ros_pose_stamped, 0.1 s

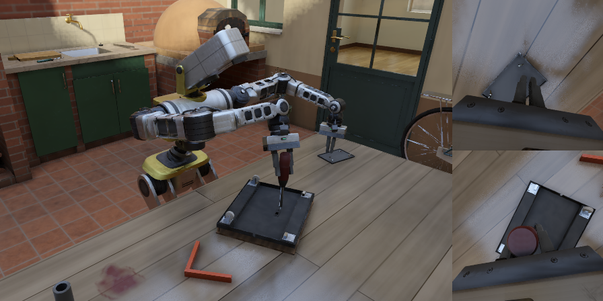R 468 33 184, 39 -20 -90, -46 -89 0, 35. L 327 558 46, 1 -6 -100, -95 -33 1, 7. Base. Camera 1088 -810 748, -66 62 -43, 68 73 1
right_pose: {position: {x: 0.4683, y: 0.0334, z: 0.1840}, orientation: {x: 0.947, y: -0.232, z: 0.218, w: 0.053}}
right_gripper: {position: 0.0348}
left_pose: {position: {x: 0.3269, y: 0.5579, z: 0.0459}, orientation: {x: 0.814, y: -0.580, z: 0.019, w: 0.021}}
left_gripper: {position: 0.0072}
base: {forward: 0.0000, left: 0.0000, turn_left: 0.000}

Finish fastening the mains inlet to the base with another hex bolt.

right_pose: {position: {x: 0.4678, y: 0.0334, z: 0.1856}, orientation: {x: 0.946, y: -0.232, z: 0.219, w: 0.053}}
right_gripper: {position: 0.0248}
left_pose: {position: {x: 0.3240, y: 0.5779, z: 0.0420}, orientation: {x: 0.817, y: -0.577, z: 0.003, w: 0.002}}
left_gripper: {position: 0.0086}
base: {forward: -0.0001, left: 0.0000, turn_left: 0.000}
